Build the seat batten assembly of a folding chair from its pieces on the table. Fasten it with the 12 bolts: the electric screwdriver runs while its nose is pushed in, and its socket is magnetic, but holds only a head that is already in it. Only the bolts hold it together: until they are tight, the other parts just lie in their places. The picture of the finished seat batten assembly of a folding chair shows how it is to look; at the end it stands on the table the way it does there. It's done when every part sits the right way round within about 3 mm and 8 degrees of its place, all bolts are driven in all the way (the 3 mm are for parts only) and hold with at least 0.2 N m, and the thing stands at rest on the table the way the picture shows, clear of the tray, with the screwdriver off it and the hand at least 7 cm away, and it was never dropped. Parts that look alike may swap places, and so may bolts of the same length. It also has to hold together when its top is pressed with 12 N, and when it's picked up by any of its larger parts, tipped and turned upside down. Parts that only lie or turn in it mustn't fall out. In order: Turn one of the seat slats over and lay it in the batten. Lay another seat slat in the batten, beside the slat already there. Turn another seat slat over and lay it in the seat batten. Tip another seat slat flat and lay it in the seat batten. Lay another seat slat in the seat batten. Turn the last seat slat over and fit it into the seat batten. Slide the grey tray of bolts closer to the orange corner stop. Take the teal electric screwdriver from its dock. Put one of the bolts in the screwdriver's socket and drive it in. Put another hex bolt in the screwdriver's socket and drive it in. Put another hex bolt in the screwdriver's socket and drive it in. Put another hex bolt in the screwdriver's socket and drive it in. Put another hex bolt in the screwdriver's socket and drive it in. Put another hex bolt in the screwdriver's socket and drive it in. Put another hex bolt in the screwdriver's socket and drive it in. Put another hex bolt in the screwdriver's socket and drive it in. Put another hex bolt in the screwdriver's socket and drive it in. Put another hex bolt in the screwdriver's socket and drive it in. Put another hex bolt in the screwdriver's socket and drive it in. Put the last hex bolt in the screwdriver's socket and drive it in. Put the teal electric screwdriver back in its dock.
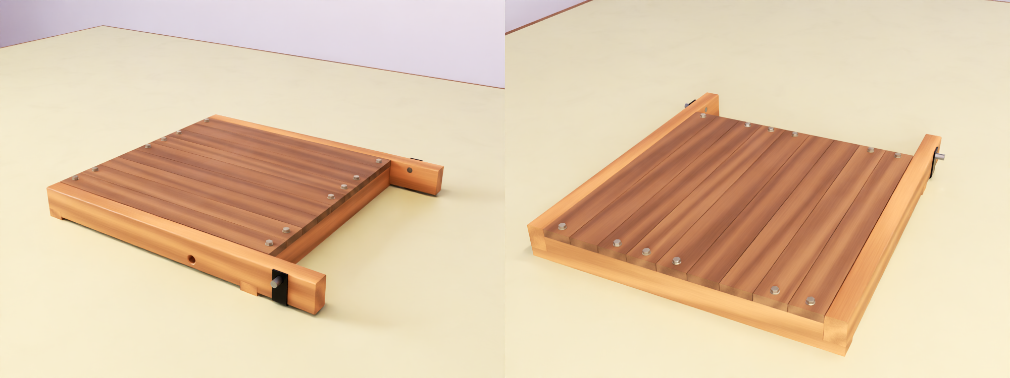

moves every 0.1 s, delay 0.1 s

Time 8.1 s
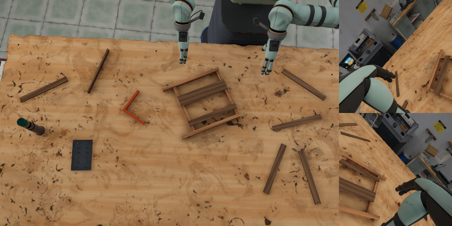C576 R516796395502600499495500400080t513490603i518589604m503589605e483743483 L594772373499600500504501600080t513510603i518411604m503410605e670736402

R501498501 L501499501
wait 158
Li499500500m500506500
Li498500500m500528495
Li496500500m501547477
Li496500500m502542464
Lm503523467
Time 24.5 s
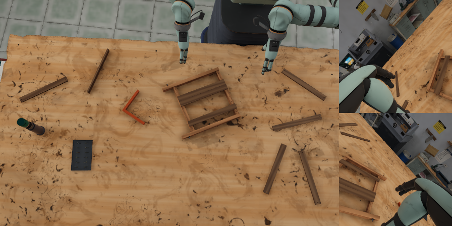C576 R516796395502600499495500400080t513490603i518589604m503589605e483743483 L594772373499600500504500600067t513510603i515411604m502450591e670736402

hold
Lm500502493
Lm500500495
hold
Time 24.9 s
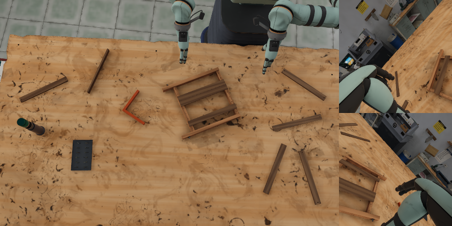C576 R516796395502600499495500400080t513490603i518589604m503589605e483743483 L594772373499600500504501600060t513511603i513412604m505464565e670736402

Lm500500498
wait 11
Li500501500
R503495500 L504500500t500494501i500506501
R506490497500498500500 L509504498500501500500t500491500i500511494
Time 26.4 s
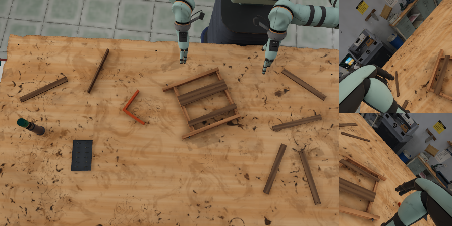C576 R516796395502600500495500400080t513490603i518589604m503589605e482743482 L594772373499600499504501600058t513510603i513415605m505464562e671737401

R513488492500497500500 L515512494500503500500t500489495i500510491
R521491486500496500500 L522520490500504500500t500487488i500507487
R526503481500494500500 L528526487500506500500t500489488i500508490
R528518480499493501500 L533531486500507501500t500489491i500508494
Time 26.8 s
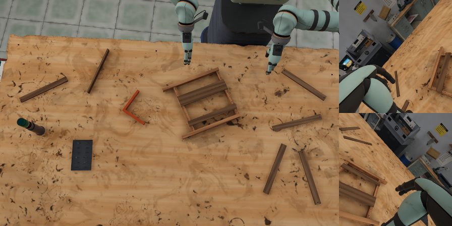C576 R523793390503600500501500400080t513490603i518589604m503589605e479750470 L602779370500600499509501600035t513494597i513429595m505464562e681745399

R524529483499493501500 L536534487500507500500t500498499i500502499
R519533488499494500500 L537534490500507500500t500492499i501508497m500500498
R513529494500495500500 L537533494500507500500t501483495i502516494m500500497
R508519497500497500500 L537533498500507500500t502481493i503517493
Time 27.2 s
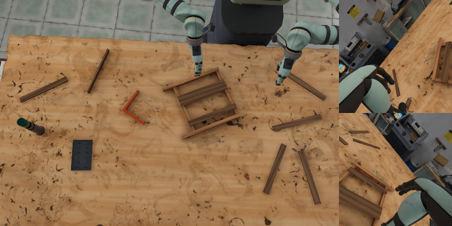C576 R532806382502600500511500401080t513490603i518589604m503590605e477761457 L617795364499600500520501598022t513485592i514438591m505463561e698760400

R505509499 L537534503500507500500t500503499i499495502m500500502e537533516
L538534507500507500500m500500502
R501499501 L539534509500507500500t499511503m500500502
L539535509500507500500
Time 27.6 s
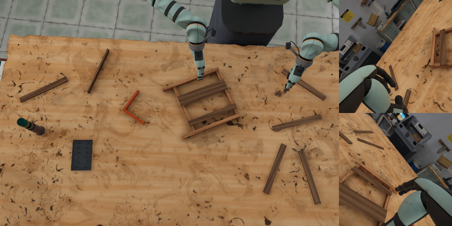C576 R534810381502600500512500401080t513490603i518589604m503590605e477763456 L634810365499600499531501595018t513482590i514439591m505464562e716773410

L538535510500507500500
L537535513501507500500
L536534516501507499500
L535532519500507500500
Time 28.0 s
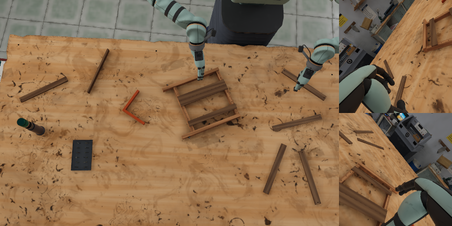C576 R534811381502600500512500401080t513490603i518589604m503590605e477763456 L651827370499600500542501591022t513485591i513437591m505464562e729778425

L533530523500507500500
L531529527500507500500
L531528529500507500500
L531528530501507500500
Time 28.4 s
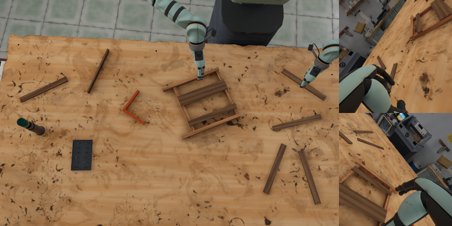C576 R534810381502600500512500401080t513490603i518589604m503590605e477763456 L665841380499600499551501586022t513485591i513437591m505464562e738776441

L528525527501506500500
L523521522500505500500
L517516516500504500500
L510510511501503500500
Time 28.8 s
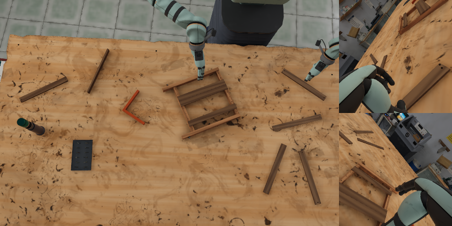C576 R534810381502600500512500401080t513490603i518589604m503590605e477763455 L677851391499600500559501581022t513485591i513437591m505464562e741772450

L505504506
hold
hold
hold
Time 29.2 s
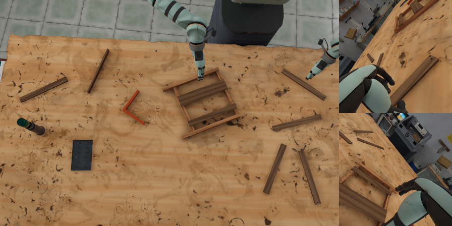C576 R534810381502600500512500401080t513490603i518589604m503590605e477763455 L679854393499600501560500580022t513485591i513437591m505464562e741771451

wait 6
L499500500
L497503498
L494508495
L491514491
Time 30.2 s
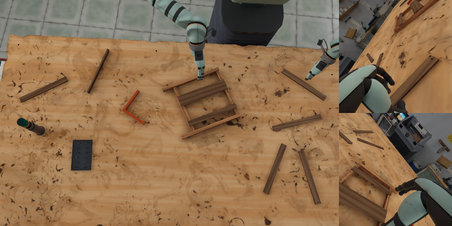C576 R534810381502600500512500401080t513490603i518589604m503590605e477763455 L678855392499600501561500580022t513485591i513437591m505464562e741775449

L490517489499500500500
L491517489
L493516492
L495514495
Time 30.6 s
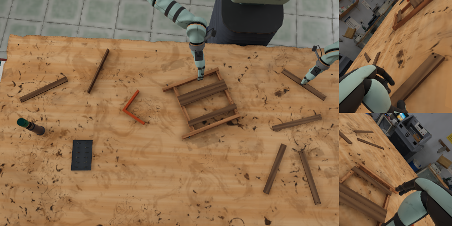C576 R534811381502600500512500401080t513490603i518589604m503590605e477763455 L674863387499600500561501580022t513485591i513437591m505464562e739785444

L498511498
L499508500
L500505501
L500502502
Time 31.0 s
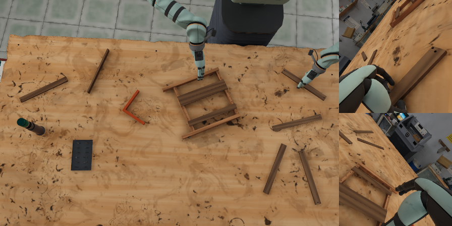C576 R534810381502600500512500401080t513490603i518589604m503590605e477763456 L673868385499600500561501580022t513485590i514437591m505464562e738789444

hold
L500502501t501499500i500501501
Lt501496500i500504501
hold
L501502502t501496501i500504501
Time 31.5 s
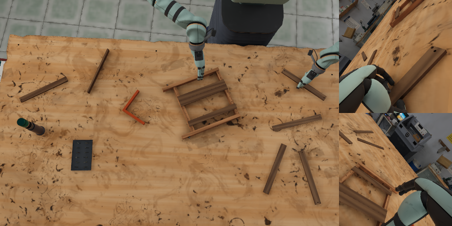C576 R534811381502600500512500401080t513490603i518589604m503590605e477763455 L673868385499600499560501580019t513483590i514438591m505464562e738789444

Li501504501
Li501504501
Lt501497500i501504501
Li500504501
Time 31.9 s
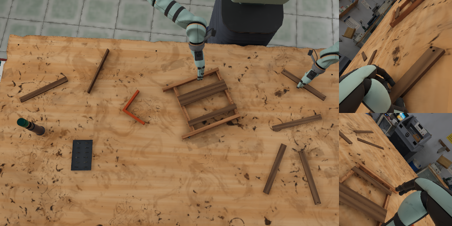C576 R534810381502600500512500401080t513490603i518589604m503590605e477763455 L673868386499600500560501580015t514480590i515442591m505464562e738789444

Li499499501
Li500503500
Lt501494498i501506498m500500498
Lt501490497i502510496m500500497
hold
Ri499500500m500492500 Lt501489497i502511496m500500497
Ri497500500m500471494
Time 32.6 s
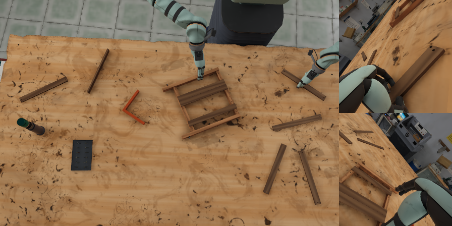C576 R534810381502600500512500401080t513490603i518589604m503588605e477763455 L673868386499600500560501580012t514479590i515443590m505464559e738789444

Ri496500500m501454476 Lm500500497
Ri496500500m502459464 L500502501
Rm503478468 Lm500500497
hold
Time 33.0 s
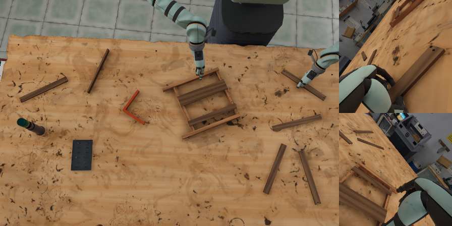C576 R534810381502600500512500401061t513490603i513588604m505538572e477763455 L673868386499600500560501580012t514478590i515443591m505464556e738789444

Rm500498493 Lm500500498
Rm500500495 Lm500499498
Rm500500497
hold
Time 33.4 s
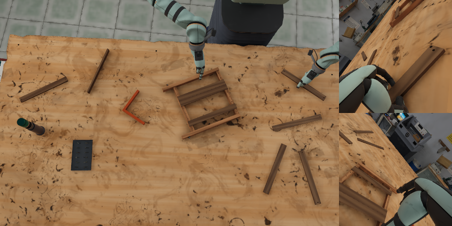C576 R534810381502600500512500401060t513489603i513588604m505537563e477763455 L673868386499600500560501580013t514478590i515443591m505463553e738789444

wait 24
Lt500490497
hold
hold
hold
hold
hold
hold
hold
L500501501
L500499501
L500494501
L500487501
L498477500501500501500
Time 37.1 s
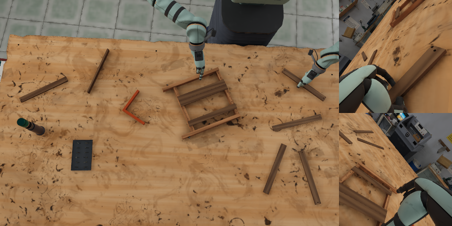C576 R534811381502600500512500401060t513489603i513588604m505537563e477763455 L673866385499600500560501580013t514479591i515444591m505463553e739787444

Ri500499500 L495469499502499503500t501489496
R501497500500500499500t500506501i500494501 L490464497503497506500i501511495
R504495499500500496500t500509500i500489494 L485462495504495509500
R509491497501501493500t500511495i500490491 L480462493506494512500
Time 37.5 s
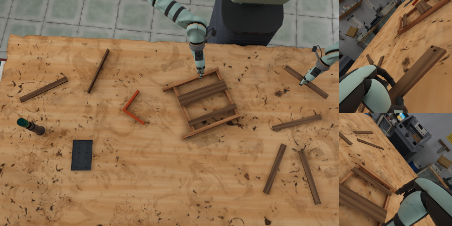C576 R535810381505600500512500401050t513495604i513579606m505537563e477763455 L669851384490599504557502582013t514479591i515444591m505463553e739779443

R514486496502502489500t500513488i500493487 L476462491508494515500
R518482495502503486500t500511488i500493490 L475462491508493516500
R521480494503504483500t500511491i500497494 L475462492508493516500
R522479494503504481500t500504496i500497498 L475462492508493516500
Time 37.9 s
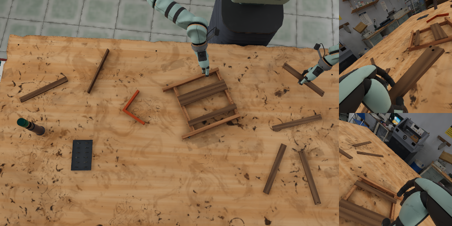C576 R545801378529596504507502400028t513512591i513568592m505537563e478764452 L655832380464592515546503589013t514479591i514444591m505463553e737775439

R522479495503504481500t500502498i500497499 L475462492507492516500
R522480494503504482500t500502500i500498500 L475462492507493516500e495495489
R523481494503504482500t501506499i501495499m500500498 L475461493508493516500
R523481495503504481500t501511498i501491498m500500497 L476462493508492516500
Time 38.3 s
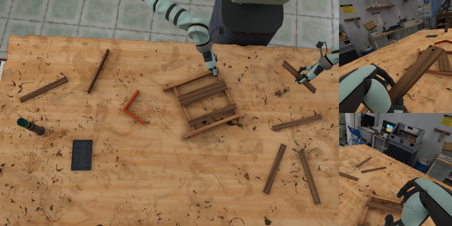C576 R556793375554584506502506400022t514516590i514564591m505537562e479766447 L644815376441578520534502594013t514479591i514444591m505463553e735773435

R523480495503504481500t501511497i502490497 L477463493507493516500
R522480495503504481500t500496501i500503501m500500501 L476463494507493516500
R523480495503504481500m500500502 L475462494508492516500
R523480496503504481500i499506502 L474463493508493516500
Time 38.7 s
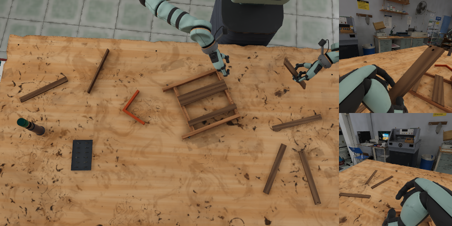C576 R566785372574567506498510401020t514517590i514563591m505537561e481769442 L634800373424562521524497597013t514479591i514444591m505463553e732772429

R523480496503505481500 L474464493507493516500t501489495
R524480495503505481500 L474464493507492516500
R524480495503504482500 L475464494508492515500
R524480495503504482500 L476464494508493516500
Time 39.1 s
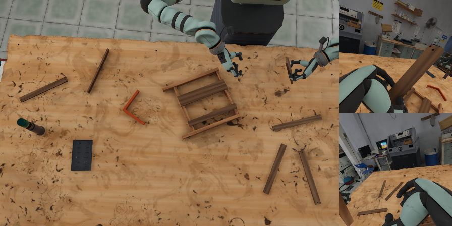C576 R577776370590544503495516401024t514514591i514564592m505537562e484772437 L622784369410540518515490598012t514478591i514444591m505463553e727771422

R525481495503504481500 L475464493507493516500
R525481495503504481500 L475465493507492516500
R524480495503504481500 L474465493508492516500
R522482496502504483500 L476467495507493514500
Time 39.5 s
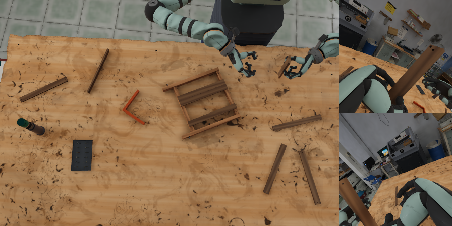C576 R588767367599516499495523403024t514514591i514564592m505537562e488777429 L610768366402515511508480598012t514478591i514444591m505463553e720773413

R519485498502504486500 L480471497506494512500
R514489499502503489500 L486478498505495510500
R509493500501502493500 L492485498503496507500
R505496501500501496500 L496491499
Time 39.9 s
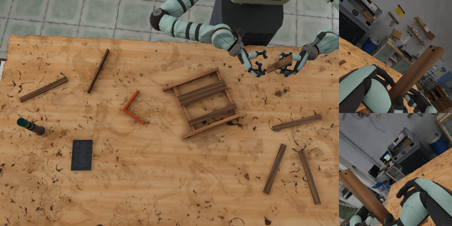C576 R595761365600499495495526404024t514514591i514564592m505537562e493782424 L603758364400500504504474596012t514478591i514444591m505463553e713776407

R502497501
Li502511496
hold
hold
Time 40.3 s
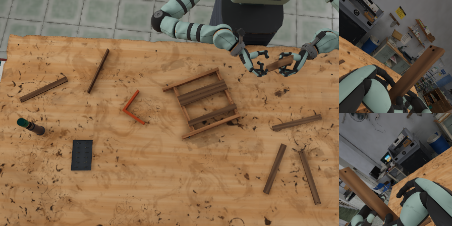C576 R595761365600498495495526404024t514514591i514564592m505537562e493783423 L603757363400500504504474596012t514478590i515444591m505463553e712776407

hold
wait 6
Li502511495
hold
hold
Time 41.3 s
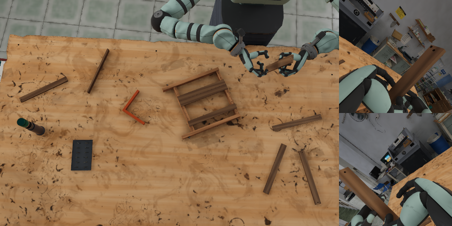C576 R595761365600498495495526404024t514514591i514564592m505537562e493783423 L603757363400500504504474596012t514478590i515444591m505463553e712776407

hold
hold
hold
hold
hold
hold
hold
Lt501490496
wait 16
R501499501
R505499501
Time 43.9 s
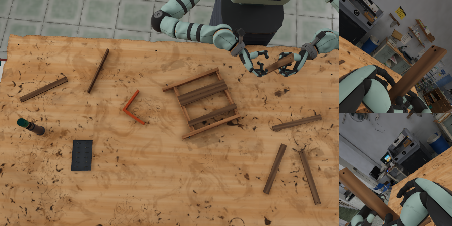C576 R595761365600498495495526404024t514514591i514564592m505537562e493783423 L603757363400500504504474596012t514478590i516444591m505463553e712776407

R510500501
R516500500499500501500
R520500499
R518500500
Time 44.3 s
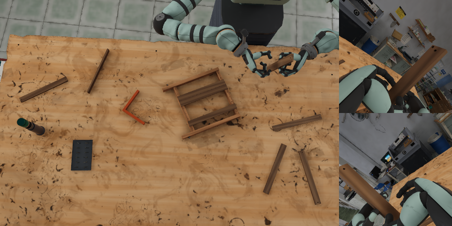C576 R601762364600499495495525403024t514514591i514564592m505537562e498785418 L602757363400500504504474596012t514478590i516444591m505463553e712776407

R514499501
R509499501 Lt502490496
R505499502
hold
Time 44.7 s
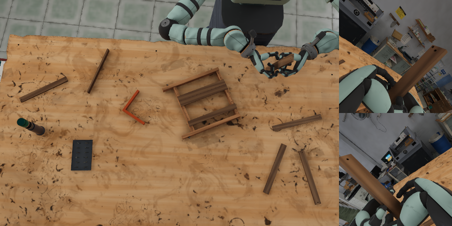C576 R606762364600499495495525403024t514514591i514564592m505537562e502786415 L603757363400500504504474596012t514478590i516444591m505463553e712776407

hold
hold
Rt500505500i500495500
hold
hold
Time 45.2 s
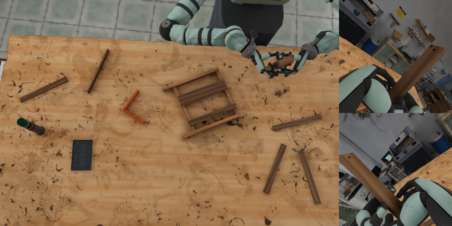C576 R606762364600499495495526403020t514516591i514562592m505537562e502786415 L603757363400500504504474596012t514478591i516444591m505463553e712776407

Ri500498500
Rt500501500
Rt500499500i500499500
Rt500502499i501496499m500500499
Rt500507498i501492497m500500497
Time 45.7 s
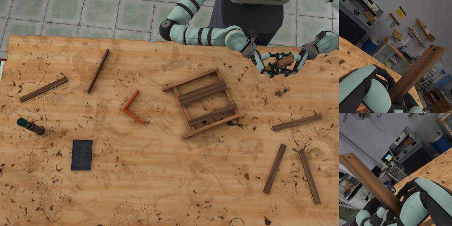C576 R606762364600499495495526403016t514519591i514558591m505537562e502786415 L603757363400500504504474596012t514478591i516444591m505463553e712776407

Rt501508498i502491497
Rt501510497i502490496m500500497
Rm500500497
R500498501t501511496i501489496
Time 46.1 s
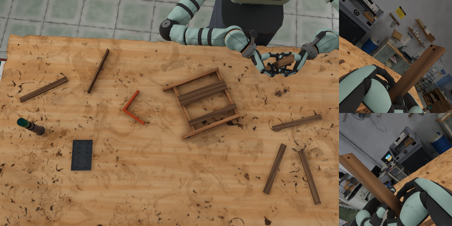C576 R606762364600499495495526403012t514521590i515555591m505537558e502786415 L603757363400500504504474596012t514478591i516444591m505463553e712776407

Rt501512496m500500497
Rt501511496i502489496
Rm500500498 Lt500495498i500506498
Rm500500498 Lt500501500i500501500
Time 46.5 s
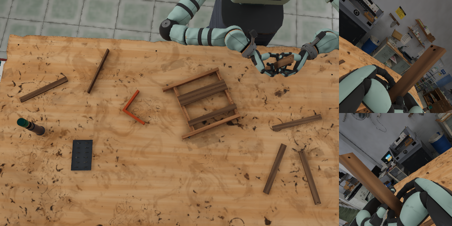C576 R606762364600499495495526403012t514521591i515555591m505537555e502786415 L603757363400500504504474596012t514478591i515444591m505463553e712776407

Li500499500
Rm500501498 Lt500502500i500498500
Lt500502500i500498500
Lt500503501i500498500
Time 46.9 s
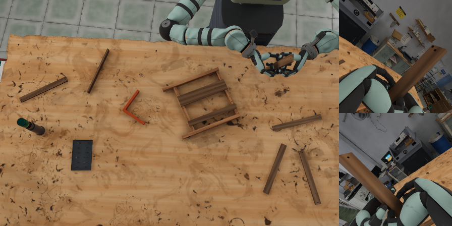C576 R606762364600499495495526403012t514522591i515555591m505538553e502786415 L603757363400500504504474596016t514480591i515441592m505463553e712776407

Lt499507500i499492500m500501504
Li498493500m500501506
Lm500501506
Li499499500m500500505
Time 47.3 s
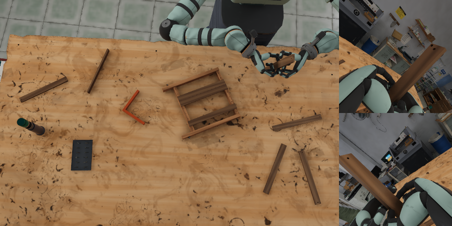C576 R606762364600499495495526403012t514522591i515555592m505538552e502786415 L603757363400500504504474596025t513487591i514434592m505464558e712776407

Lm500500504
hold
hold
hold
hold
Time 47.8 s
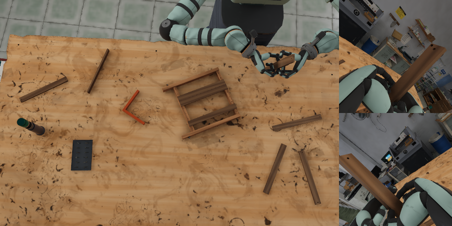C576 R606762364600499495495526403012t514522591i515555592m505538552e502786415 L603757363400500504504474596025t513487591i513434592m505464562e712776407

hold
hold
Rt502511496
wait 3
L503499502
